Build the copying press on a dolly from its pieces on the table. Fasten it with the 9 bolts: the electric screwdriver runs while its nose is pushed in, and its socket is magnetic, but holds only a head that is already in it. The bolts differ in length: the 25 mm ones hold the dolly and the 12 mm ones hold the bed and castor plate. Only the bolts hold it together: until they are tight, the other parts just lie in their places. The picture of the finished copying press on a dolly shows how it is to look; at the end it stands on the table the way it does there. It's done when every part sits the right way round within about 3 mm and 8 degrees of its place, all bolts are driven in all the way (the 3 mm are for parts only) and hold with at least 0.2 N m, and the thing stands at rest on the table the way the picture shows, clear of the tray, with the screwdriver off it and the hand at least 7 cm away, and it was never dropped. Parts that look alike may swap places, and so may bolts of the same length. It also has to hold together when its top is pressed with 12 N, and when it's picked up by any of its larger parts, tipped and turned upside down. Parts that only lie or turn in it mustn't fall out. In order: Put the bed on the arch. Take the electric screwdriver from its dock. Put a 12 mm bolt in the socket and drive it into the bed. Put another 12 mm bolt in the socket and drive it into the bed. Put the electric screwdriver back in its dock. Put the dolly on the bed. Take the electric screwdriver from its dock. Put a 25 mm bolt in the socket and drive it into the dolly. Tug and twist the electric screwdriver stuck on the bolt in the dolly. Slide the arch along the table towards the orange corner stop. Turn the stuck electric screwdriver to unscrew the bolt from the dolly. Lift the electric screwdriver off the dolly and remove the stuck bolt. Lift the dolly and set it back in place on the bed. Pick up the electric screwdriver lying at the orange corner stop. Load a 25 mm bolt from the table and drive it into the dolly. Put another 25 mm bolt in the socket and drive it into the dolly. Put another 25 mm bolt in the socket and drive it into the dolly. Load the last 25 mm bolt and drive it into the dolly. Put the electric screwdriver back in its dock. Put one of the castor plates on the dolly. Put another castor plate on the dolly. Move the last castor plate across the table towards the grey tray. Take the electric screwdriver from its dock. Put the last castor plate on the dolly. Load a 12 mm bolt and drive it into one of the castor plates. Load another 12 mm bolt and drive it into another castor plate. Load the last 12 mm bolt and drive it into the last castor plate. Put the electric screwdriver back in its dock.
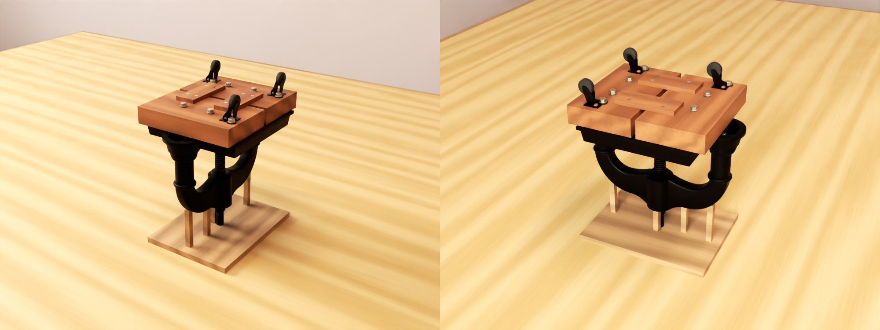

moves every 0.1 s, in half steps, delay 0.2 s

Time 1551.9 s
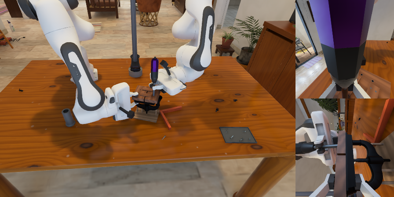C539 R490629416589500546500600500034e404529444 L506612415412508452453510588010e566502492

hold
hold
hold
hold
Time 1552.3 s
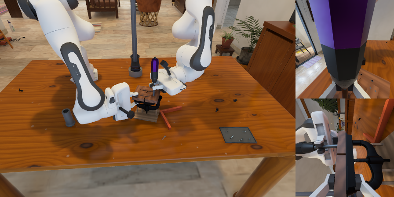C539 R490629416589500546500600500034e404529444 L506612415412508453454510588010e566502493

L503502503
hold
hold
hold
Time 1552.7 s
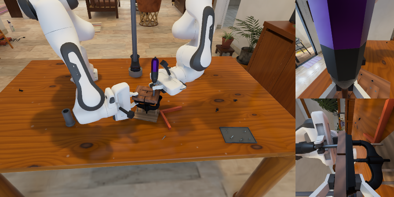C539 R490629416589500546500600500034e404529444 L506612415412508453454510588010e566502492

hold
hold
hold
hold
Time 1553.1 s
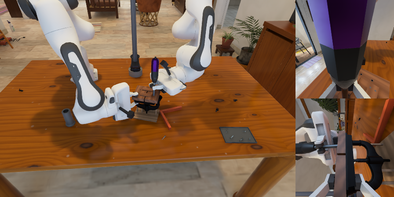C539 R490629416589500546500600500034e404529444 L506612415412508453454509588011e566502492

hold
hold
hold
hold
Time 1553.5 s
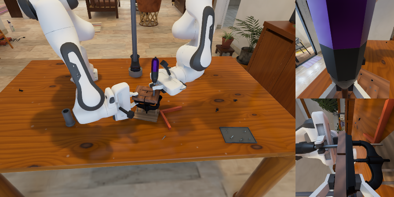C539 R490629416589500546500600500033e404529444 L506612415412508452453510588010e566502492

hold
hold
hold
hold
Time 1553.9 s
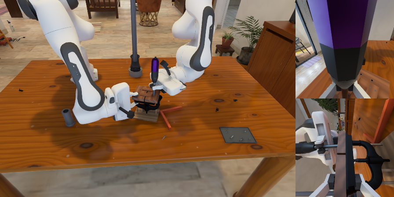C539 R490629416589500546500600500033e404529444 L506612415412508453454509588010e566502492

hold
hold
hold
hold
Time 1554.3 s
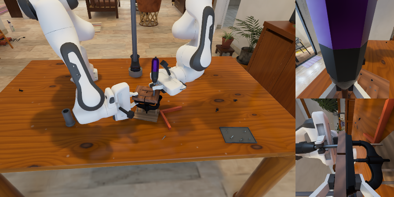C539 R490629416589500546500600500034e404529444 L506612415412508453454509588011e566502492

hold
L504498501501500499515
hold
hold
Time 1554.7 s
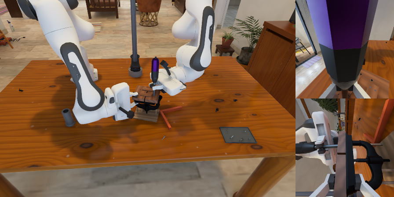C539 R490629416589500546500600500033e404529444 L506612416412509453454509588011e566502493

L501500501
hold
L499500501500506497500
L500500500500518497500
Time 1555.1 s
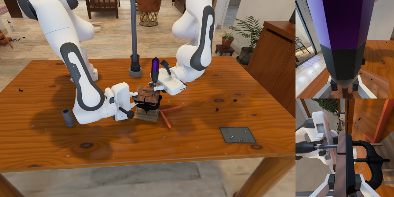C539 R490629416589500546500600500033e404529444 L506612416412509453453509588025e566502493

L500500500501532499500
L500502503501544499500
L500500503501550499500
L501500504503554497500
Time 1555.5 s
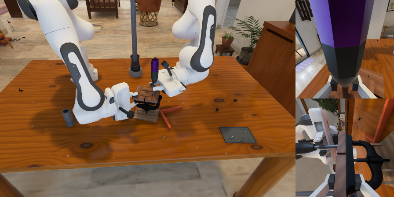C539 R490629416589500546500600500033e404529444 L506612416406510468469509595025e567503491

L501500504501554496500
L503500503500554497500
L503500506500554497500
L503500506501554496500
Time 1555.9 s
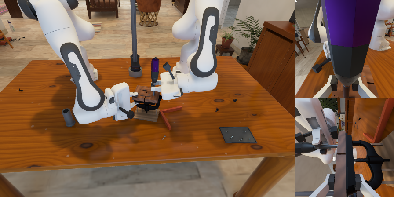C539 R490629416589500546500600500033e404529444 L506612417401513507508509599025e570507482

L501500504501554496500
L501502504501554499500
L501500504501554499500
L504500504500554497500
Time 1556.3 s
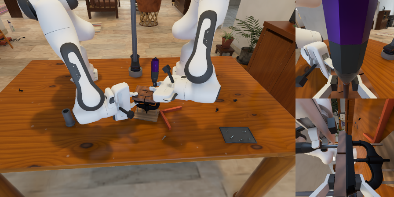C539 R490629416589500546500600500034e404529444 L507612418412515545547507588025e570513472

L504498504500554497500
L504500504500552497500
L501500504500546497500
L500500503501536499500
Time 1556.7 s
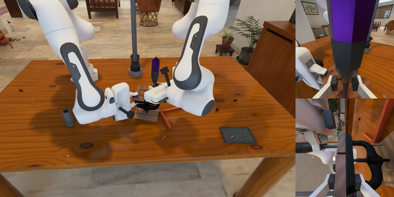C539 R490629416589500546500600500033e404529444 L508612419437517576577505563025e569521462

L499500501501522499500
L500500500500510500474
hold
L499500501501500501500
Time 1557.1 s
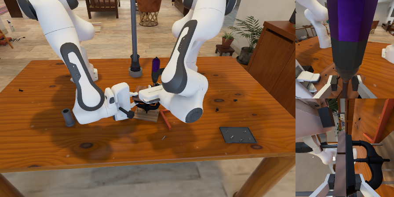C539 R490629416589500546500600500033e404529444 L509612419456518588590504544025e565528456

hold
hold
hold
hold
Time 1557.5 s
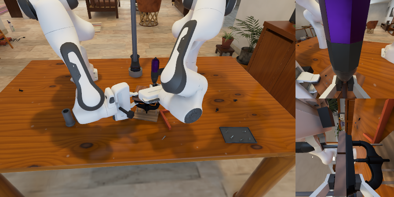C539 R490629416589500546500600500033e404529444 L509612419456518588590504544010e565528456

L499500501501496499500
L499500501503490497500
L497500500503480500500
L496500499500468500500
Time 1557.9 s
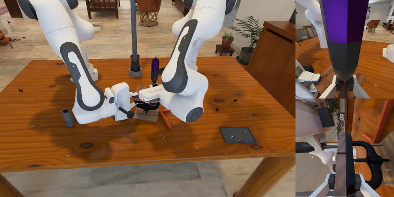C539 R490629416589500546499600500033e404528444 L508612419454518587589504546010e566527456

L497500500501462499500
L496500499501460499500
L496500499501466499500
L494500500501464499500
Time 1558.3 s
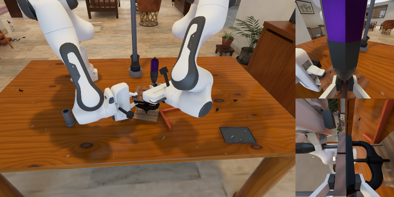C539 R489629416589500546500600500034e404529444 L508612419435517574575505565010e568522461

L496500499501466499500
L496498499501466499500
L496498499504466499500
L496498499503466500500
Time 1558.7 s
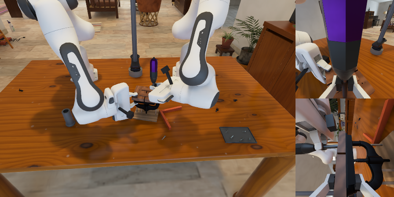C539 R489629416589500546500600500033e404529444 L507612418418518555556506582010e570516467

L496498496500464500500
L494498497501462499500
L496498496501464499500
L496500496503466500500
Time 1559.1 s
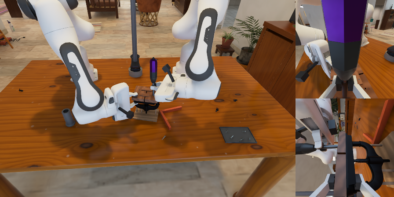C539 R490629416589500546500600500033e404529444 L507612418407517531532505594010e570511474

L496500496504464499500
L496500496504464499500
L496500496501462499500
L496500496503464497500
